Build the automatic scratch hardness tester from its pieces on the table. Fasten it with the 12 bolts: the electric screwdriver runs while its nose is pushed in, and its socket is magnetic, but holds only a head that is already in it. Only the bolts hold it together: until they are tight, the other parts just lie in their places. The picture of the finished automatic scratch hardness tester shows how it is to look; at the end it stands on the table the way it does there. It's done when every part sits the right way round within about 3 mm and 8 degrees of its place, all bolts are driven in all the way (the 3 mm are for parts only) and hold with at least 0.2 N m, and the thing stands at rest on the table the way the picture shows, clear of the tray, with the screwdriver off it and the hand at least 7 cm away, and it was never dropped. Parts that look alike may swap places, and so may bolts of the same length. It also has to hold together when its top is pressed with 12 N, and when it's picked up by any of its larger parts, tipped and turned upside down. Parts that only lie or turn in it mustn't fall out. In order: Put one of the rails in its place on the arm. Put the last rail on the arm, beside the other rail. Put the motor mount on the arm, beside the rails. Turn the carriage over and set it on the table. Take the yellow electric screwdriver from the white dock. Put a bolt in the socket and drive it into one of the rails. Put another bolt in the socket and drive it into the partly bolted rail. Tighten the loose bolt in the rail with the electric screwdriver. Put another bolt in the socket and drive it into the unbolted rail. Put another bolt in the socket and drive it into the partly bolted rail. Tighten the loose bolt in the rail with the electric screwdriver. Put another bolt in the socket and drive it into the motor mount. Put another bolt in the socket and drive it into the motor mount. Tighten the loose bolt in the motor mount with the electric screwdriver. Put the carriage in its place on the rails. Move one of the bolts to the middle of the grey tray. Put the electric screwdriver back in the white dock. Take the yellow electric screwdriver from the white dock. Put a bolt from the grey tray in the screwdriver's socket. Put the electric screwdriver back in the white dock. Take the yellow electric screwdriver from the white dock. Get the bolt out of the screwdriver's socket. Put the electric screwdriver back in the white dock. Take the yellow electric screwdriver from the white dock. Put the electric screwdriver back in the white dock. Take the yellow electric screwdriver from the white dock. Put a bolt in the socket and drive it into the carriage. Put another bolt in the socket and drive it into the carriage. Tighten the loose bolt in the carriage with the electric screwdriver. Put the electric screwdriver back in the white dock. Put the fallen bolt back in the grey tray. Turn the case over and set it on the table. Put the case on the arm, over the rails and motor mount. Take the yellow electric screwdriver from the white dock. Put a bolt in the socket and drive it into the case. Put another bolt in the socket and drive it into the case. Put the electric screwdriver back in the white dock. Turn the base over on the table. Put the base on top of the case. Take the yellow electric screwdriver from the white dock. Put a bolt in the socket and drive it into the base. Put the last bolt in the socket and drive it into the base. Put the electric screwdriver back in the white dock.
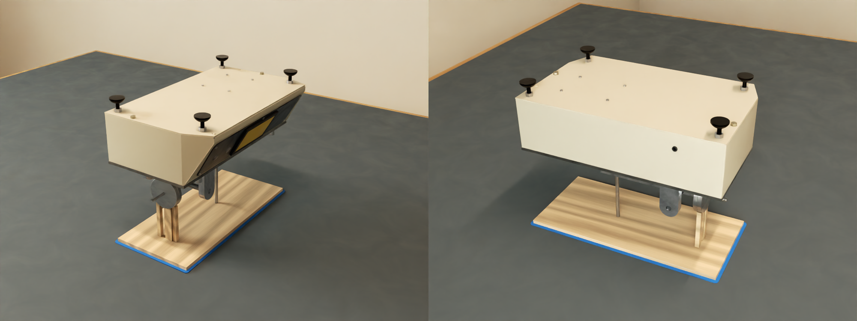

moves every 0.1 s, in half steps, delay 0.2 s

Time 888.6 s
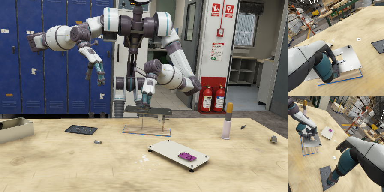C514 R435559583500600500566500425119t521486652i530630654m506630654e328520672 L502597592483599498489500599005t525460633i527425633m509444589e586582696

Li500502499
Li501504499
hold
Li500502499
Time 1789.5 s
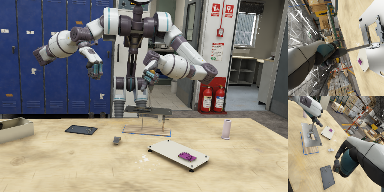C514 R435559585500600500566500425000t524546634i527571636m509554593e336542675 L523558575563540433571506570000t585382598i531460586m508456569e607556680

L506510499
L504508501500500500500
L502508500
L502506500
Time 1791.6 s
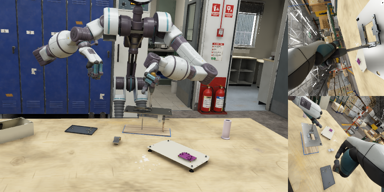C514 R435559585500600500566500425000t524546634i527571636m509554593e336542675 L524561574562541433571507570000t585382598i531460586m508456569e607557682

hold
hold
hold
hold
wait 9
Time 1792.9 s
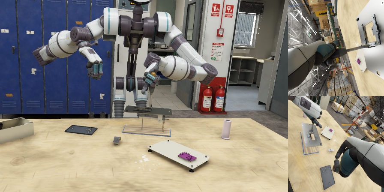C514 R435559585500600500566500425000t524546634i527571636m509554593e336542675 L524561574562541433571507570000t585382598i531460586m508456569e607557682

hold
hold
hold
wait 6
L500502500
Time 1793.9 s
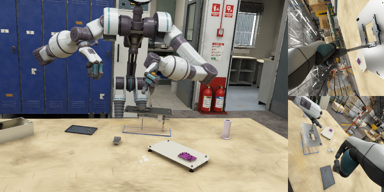C514 R435559585500600500566500425000t524546634i527571636m509554593e336542675 L524561574562541433571507570000t585382598i531460586m508456569e607557682

L500500500
L500498500
L500496502
L499494506
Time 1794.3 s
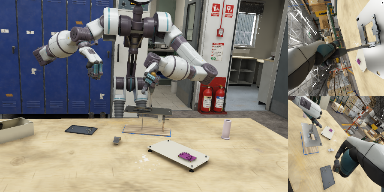C514 R435559585500600500566500425000t524546634i527571636m509554593e336542675 L524561574562540433571506570000t585382598i531460586m508456569e607557682

L500494510
L500496512
L500500510
L501504506
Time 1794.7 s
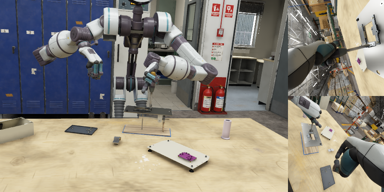C514 R435559585500600500566500425000t524546634i527571636m509554593e336542675 L524560576563540433571506570000t585382598i531460586m508456569e607557682

hold
hold
L499500504
hold
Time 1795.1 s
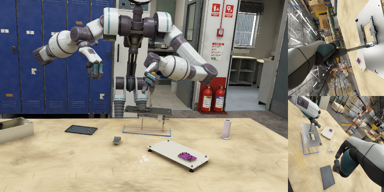C514 R435559585500600500566500425000t524546634i527571636m509554593e336542675 L524561577563540433571506570000t585382598i531460586m508456569e608557683

L500500498e501494496
L501500494
L502500498
L501502504
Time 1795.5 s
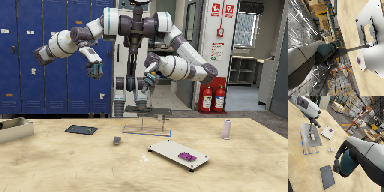C514 R435559585500600500566500425000t524546634i527571636m509554593e336542675 L524561577563540433571506570000t585382598i531460586m508456569e608557683

L500500502
L498500498
L500500498
L502500502
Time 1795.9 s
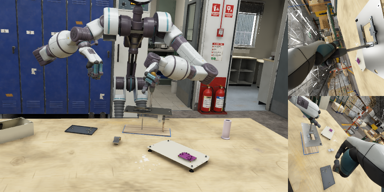C514 R435559585500600500566500425000t524546634i527571636m509554593e336542675 L524561577563540433571506570000t585382598i531460586m508456569e608557683

L500498502
L498498502
L498498498
L500500498
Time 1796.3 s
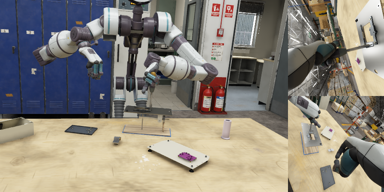C514 R435559585500600500566500425000t524546634i527571636m509554593e336542675 L524561577563540433571506570000t585382598i531460586m508456569e608557683

L502500502
L499500504
hold
L500500498
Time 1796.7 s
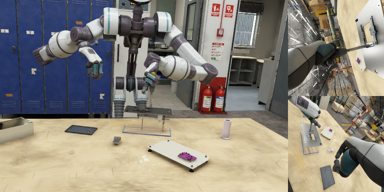C514 R435559585500600500566500425000t524546634i527571636m509554593e336542675 L524561577563540433571506570000t585382598i531460586m508456569e608557683

L500502498
hold
hold
hold
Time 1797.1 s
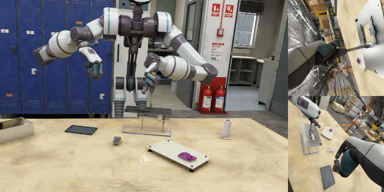C514 R435559585500600500566500425000t524546634i527571636m509554593e336542675 L524561577563540433571506570000t585382598i531460586m508456569e608557683

hold
hold
hold
hold
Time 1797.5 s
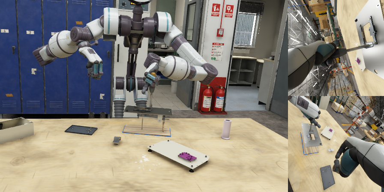C514 R435559585500600500566500425000t524546634i527571636m509554593e336542675 L524561577563540433571506570000t585382598i531460586m508456569e608557683

hold
hold
hold
hold
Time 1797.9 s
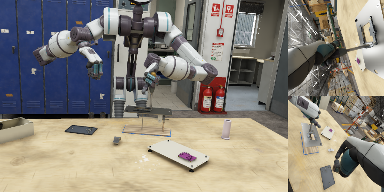C514 R435559585500600500566500425000t524546634i527571636m509554593e336542675 L524561577563540433571506570000t585382598i531460586m508456569e608557683

hold
hold
hold
hold
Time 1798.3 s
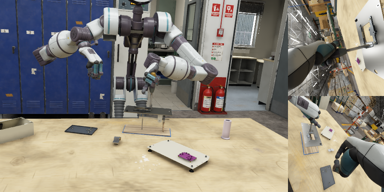C514 R435559585500600500566500425000t524546634i527571636m509554593e336542675 L524561577563540433571506570000t585382598i531460586m508456569e608557683

hold
hold
hold
hold
hold
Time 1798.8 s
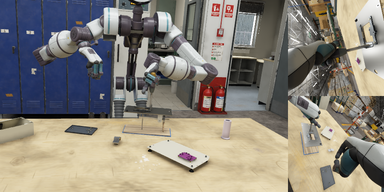C514 R435559585500600500566500425000t524546634i527571636m509554593e336542675 L524561577563540433571506570000t585382598i531460586m508456569e608557683

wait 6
L500500500
hold
L500502500
L500502500
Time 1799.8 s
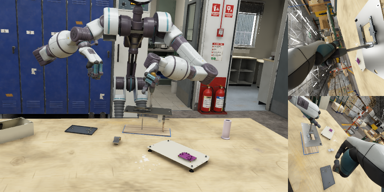C514 R435559585500600500566500425000t524546634i527571636m509554593e336542675 L524561577563540433571506570000t585382598i531460586m508456569e608557683

L500504500
L500504500
hold
L500500502
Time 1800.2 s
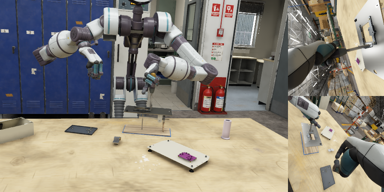C514 R435559585500600500566500425000t524546634i527571636m509554593e336542675 L524562577563540433571506570000t585382598i531460586m508456569e608557683

hold
hold
hold
hold
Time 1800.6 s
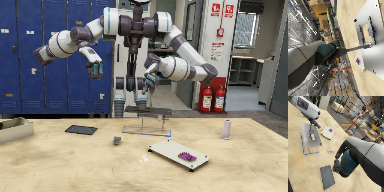C514 R435559585500600500566500425000t524546634i527571636m509554593e336542675 L524562577563540433571506570000t585382598i531460586m508456569e608557684

hold
hold
hold
hold
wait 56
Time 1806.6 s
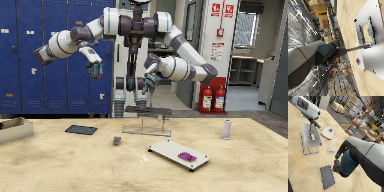C514 R435559585500600500566500425000t524546634i527571636m509554593e336542675 L524562577563540433571506570000t585382598i531460586m508456569e608557684

hold
hold
hold
hold
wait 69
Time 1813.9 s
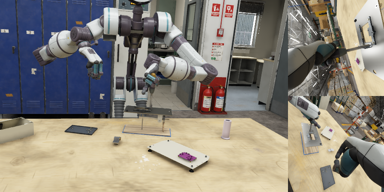C514 R435559585500600500566500425000t524546634i527571636m509554593e336542675 L524562577563540433571506570000t585382598i531460586m508456569e608557684

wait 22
L500502500
hold
L498506502498500500500
L498510502498500498500
L498510502498500498500
L500508502
L500508500
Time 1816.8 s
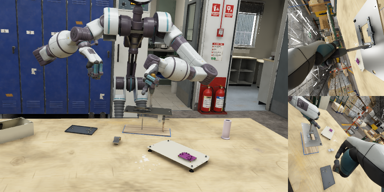C514 R435559585500600500566500425000t524546634i527571636m509554593e336542675 L524563577563539433571506570000t585382598i531460586m507456569e608558684

L503506494
hold
L502504500
hold
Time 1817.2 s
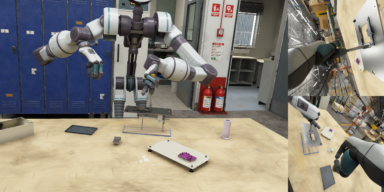C514 R435559585500600500566500425000t524546634i527571636m509554593e336542675 L524564577563540433571507570000t585382598i531460585m507456569e608558684

L498504498
hold
L502504500
hold
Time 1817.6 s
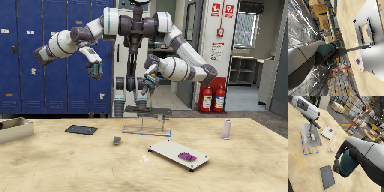C514 R435559585500600500566500425000t524546634i527571636m509554593e336542675 L524563577563540433571507570000t585382598i531460585m507456569e608558684

L500504500
L498504498
L503504496
Le504494499
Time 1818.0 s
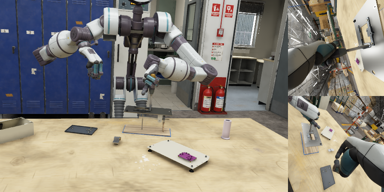C514 R435559585500600500566500425000t524546634i527571636m509554593e336542675 L524563577563540433571507570000t585382598i531460585m507456569e608558684

L502504500
L500504500
L500506500
hold
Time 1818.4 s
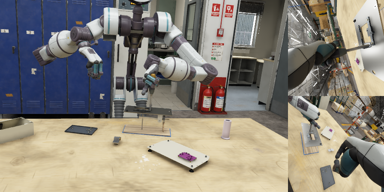C514 R435559585500600500566500425000t524546634i527571636m509554593e336542675 L524563577563540433571507570000t585382598i531460585m507456569e608557684

hold
hold
L500506500
hold
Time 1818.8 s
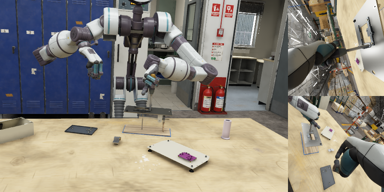C514 R435559585500600500566500425000t524546634i527571636m509554593e336542675 L524563577563540433571507570000t585382598i531460585m507456569e608558684

hold
hold
hold
hold
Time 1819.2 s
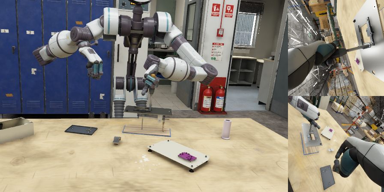C514 R435559585500600500566500425000t524546634i527571636m509554593e336542675 L524564577563540433571507570000t585382598i531460585m507456569e608558684

hold
hold
hold
hold
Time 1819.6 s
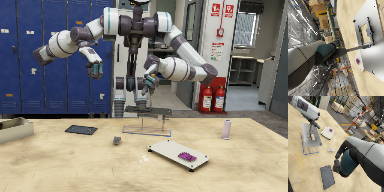C514 R435559585500600500566500425000t524546634i527571636m509554593e336542675 L524564577563540433571507570000t585382598i531460585m507456569e608558684

hold
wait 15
L500506498
L500508498
L500510500
